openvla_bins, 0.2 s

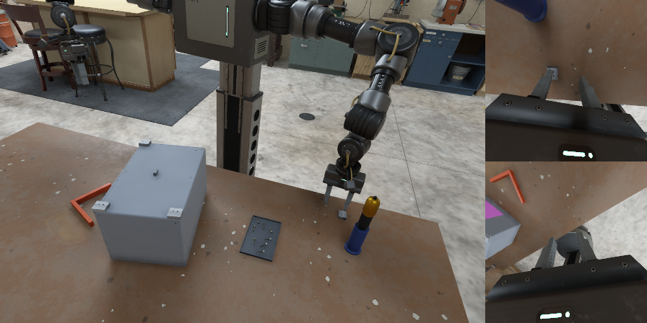R -587 -296 1026, 8 91 41, -74 -22 63, 39. L 300 130 894, -5 83 55, -90 -29 34, 50. Base. Camera 678, 5 -81 -58

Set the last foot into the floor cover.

128 128 128 128 128 128 91 146 138 136 134 108 114 117 128 128 128
